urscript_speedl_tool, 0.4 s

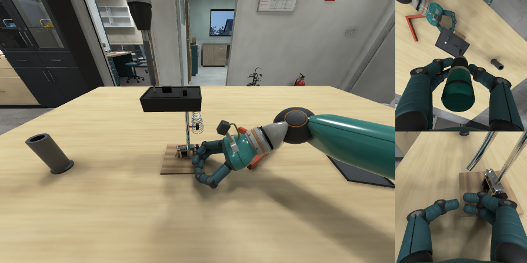R -7 268 218, -84 55 0, -1 -1 100, 6, tips 0 -12 129, 12 11 131, -12 11 130. L -88 -69 267, 1 100 -3, -86 -1 -51, 25, tips 0 21 145, 12 -21 146, -12 -22 146. Base. Head 0 35. Camera 286, 0 57 82, 100 0 0

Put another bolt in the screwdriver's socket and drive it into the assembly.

speedl(in_tool([0.000, 0.000, 0.000, 0.00, 0.00, 0.00]), a=5) # right
rq_move(219) # right
set_thumb([0.000, 0.000, 0.000]) # right
set_index([0.000, 0.000, 0.000]) # right
set_middle([0.000, 0.000, 0.000]) # right
speedl(in_tool([-0.002, 0.001, 0.006, 0.00, 0.00, 0.00]), a=5) # left
rq_move(235) # left
set_thumb([0.000, 0.000, 0.000]) # left
set_index([0.000, 0.000, 0.000]) # left
set_middle([0.000, 0.000, 0.000]) # left
set_base([0.000, 0.000, 0.000])
set_head([0.00, 0.00])
